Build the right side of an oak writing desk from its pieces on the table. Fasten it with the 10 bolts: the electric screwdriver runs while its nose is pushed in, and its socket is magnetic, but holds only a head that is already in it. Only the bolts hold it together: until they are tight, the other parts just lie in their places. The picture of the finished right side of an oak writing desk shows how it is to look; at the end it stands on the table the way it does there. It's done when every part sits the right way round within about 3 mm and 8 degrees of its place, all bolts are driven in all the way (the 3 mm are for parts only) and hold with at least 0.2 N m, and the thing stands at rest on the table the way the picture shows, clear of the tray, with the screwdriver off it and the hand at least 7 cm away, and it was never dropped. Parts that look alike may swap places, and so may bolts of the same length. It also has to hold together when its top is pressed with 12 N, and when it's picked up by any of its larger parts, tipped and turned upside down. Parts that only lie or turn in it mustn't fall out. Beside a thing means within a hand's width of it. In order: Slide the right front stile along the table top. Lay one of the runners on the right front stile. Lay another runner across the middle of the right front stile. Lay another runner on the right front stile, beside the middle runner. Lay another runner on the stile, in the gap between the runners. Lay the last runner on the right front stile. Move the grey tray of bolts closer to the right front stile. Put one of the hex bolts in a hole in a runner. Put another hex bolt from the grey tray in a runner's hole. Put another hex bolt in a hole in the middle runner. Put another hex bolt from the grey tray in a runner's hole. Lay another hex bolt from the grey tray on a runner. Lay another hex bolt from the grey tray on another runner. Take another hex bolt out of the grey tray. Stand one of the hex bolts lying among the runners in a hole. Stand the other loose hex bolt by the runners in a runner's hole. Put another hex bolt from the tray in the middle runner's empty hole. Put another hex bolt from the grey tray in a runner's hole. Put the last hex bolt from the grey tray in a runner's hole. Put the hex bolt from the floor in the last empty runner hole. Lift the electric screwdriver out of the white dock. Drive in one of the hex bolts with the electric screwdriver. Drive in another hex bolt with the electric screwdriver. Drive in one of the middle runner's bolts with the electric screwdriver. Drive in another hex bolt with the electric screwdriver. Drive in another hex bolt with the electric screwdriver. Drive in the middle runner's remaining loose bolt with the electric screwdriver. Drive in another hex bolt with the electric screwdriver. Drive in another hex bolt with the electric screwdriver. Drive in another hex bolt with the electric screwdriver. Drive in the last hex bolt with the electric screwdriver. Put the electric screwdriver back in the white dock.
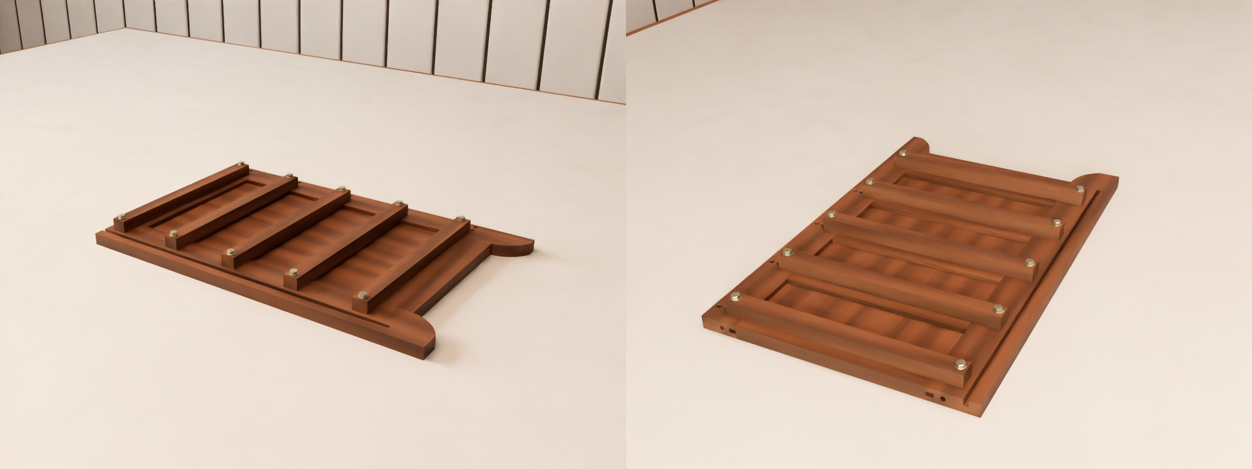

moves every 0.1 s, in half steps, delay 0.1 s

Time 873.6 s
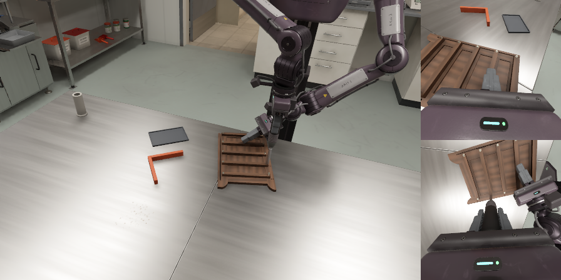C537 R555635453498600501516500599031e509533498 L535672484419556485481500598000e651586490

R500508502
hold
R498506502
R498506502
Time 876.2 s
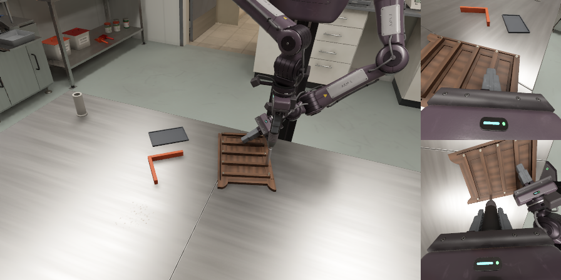C537 R555635453499600500516500599031e508533499 L535672484419556485481500598000e651586490

R494470481
R493480461
R497490443
R500496436
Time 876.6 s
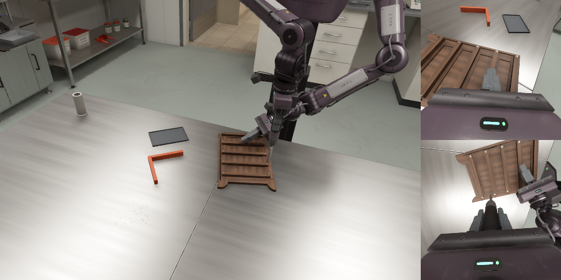C537 R554630447499600501516499599031e510530498 L535672484419556484481500598000e651586490

R502502452
R501506478
R499506496
R496502501
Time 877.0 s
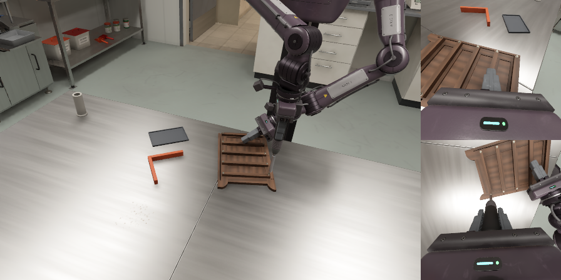C537 R555631438499600501516499599031e519532495 L535672484419556485481500598000e651586490

R498500504
hold
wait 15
R498500502
R496502503
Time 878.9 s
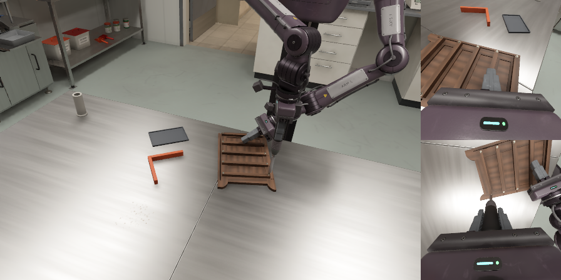C537 R555631438499600501516500599031e519532495 L535672484419556485481500598000e651586490

R496504503
R498504504
R498506504
R498508502
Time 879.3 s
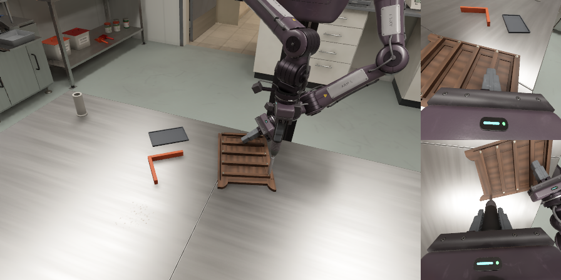C537 R555632439499600501516500599031e519533495 L535672484419556485481500598000e651586490

R498508502
R498510502
R498510502
R500508500
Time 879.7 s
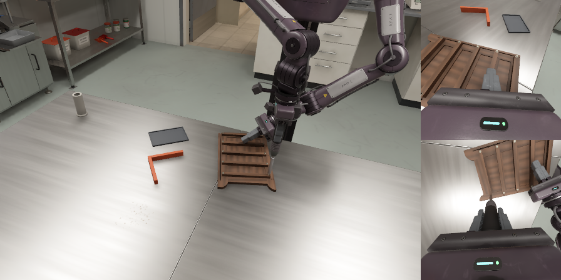C537 R555633439499600501516499599031e520533495 L535672484419556484481500598000e651586490

R500508500
hold
R500506502
R500506500
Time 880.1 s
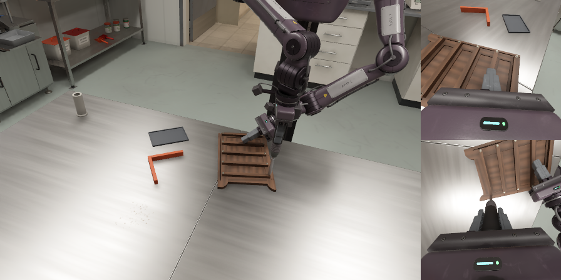C537 R555634438499600501516499599031e521534495 L535672484419556484481500598000e651586490

hold
R500506502
R498506504
hold
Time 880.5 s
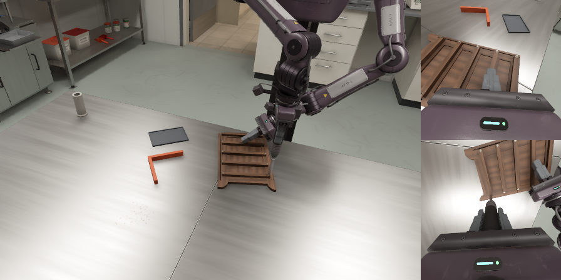C537 R555634438498600501516499599031e521534495 L535672484419556484481500598000e651586490

R496504501
R496506500
hold
R500506500
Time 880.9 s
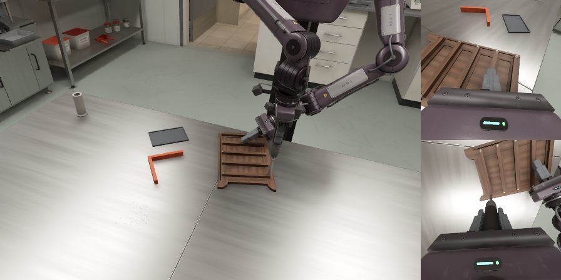C537 R555634438499600501516499599031e521534495 L535672484419556484481500598000e651586490

R500506502
hold
R498506502
R498506502
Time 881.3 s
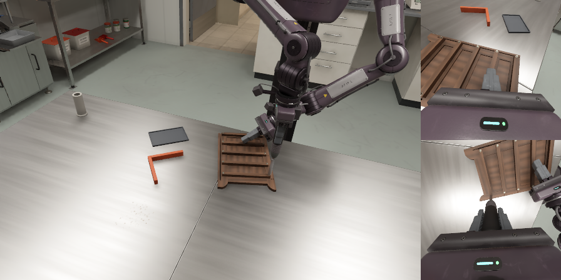C537 R555634438498600501516499599031e521534495 L535672484419556484481500598000e651586490

hold
R498506502
hold
R498506502
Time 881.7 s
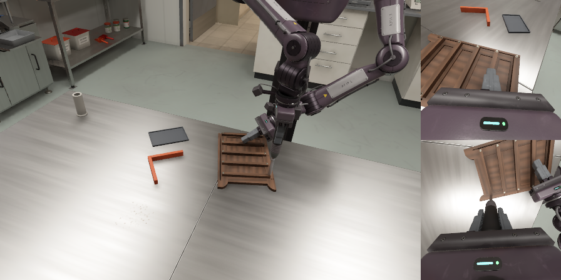C537 R555634438499600501516499599031e521534495 L535672484419556484481500598000e651586490

hold
R498508504
hold
R498506502
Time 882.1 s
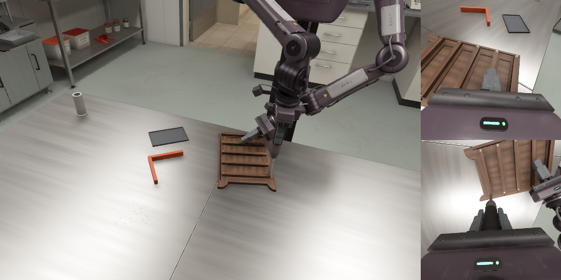C537 R555635438499600501516499599031e521534495 L535672484419556485481500598000e651586490

hold
hold
hold
R498508502
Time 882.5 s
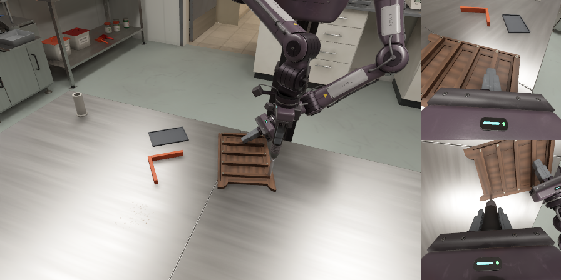C537 R555635438499600501516499599031e521535495 L535672484419556485481500598000e651586490

hold
hold
hold
hold
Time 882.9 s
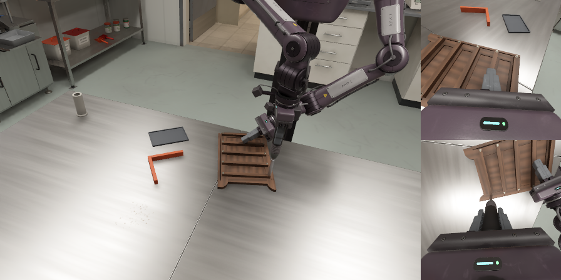C537 R555635438499600501516499599031e521535495 L535672484419556484481500598000e651586490

R498508502
hold
hold
hold
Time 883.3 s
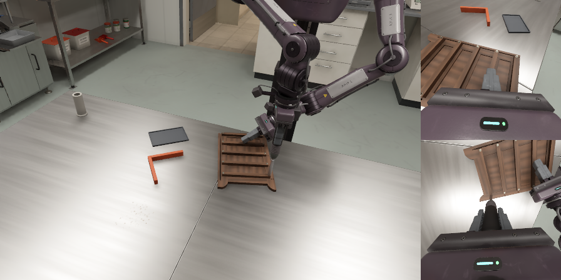C537 R555635438499600501516499599031e521535495 L535672484419556484481500598000e651586490

hold
hold
hold
R498508502
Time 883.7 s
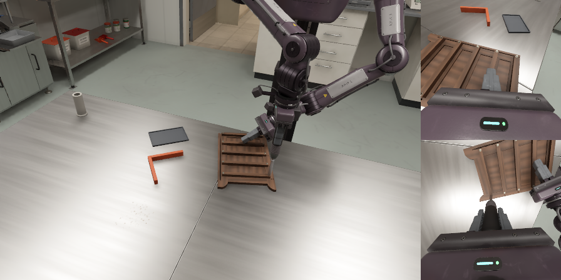C537 R555635438499600501516499599031e521535495 L535672484419556484481500598000e651586490

hold
hold
hold
R500506502
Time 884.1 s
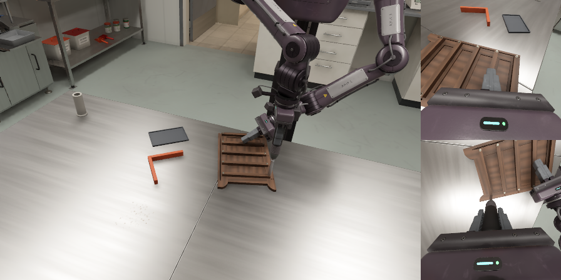C537 R555636438499600501516499599031e521535495 L535672484419556484481500598000e651586490

hold
hold
R498508502
hold
